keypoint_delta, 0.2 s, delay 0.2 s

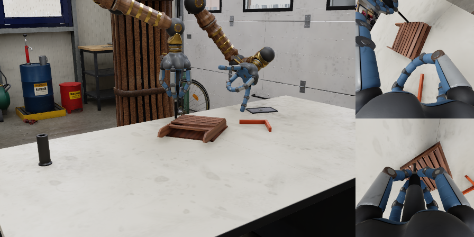R -14 330 1626, -1 100 0, 98 1 -19, 26, tips 0 -24 179, 24 -1 179, 1 22 179, -22 -1 180. L 251 353 1771, -69 55 -46, -56 -2 83, 0, tips 0 6 162, 137 0 165, 0 -6 162, -136 0 165. Base. Camera 1266, 0 27 96, 100 2 0

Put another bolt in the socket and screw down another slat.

R498520500515500496485500502t500503499i496501499m500498499r504501499 L486503487493491501498491493t500496497i504500497m500505496r499500500 B500500500
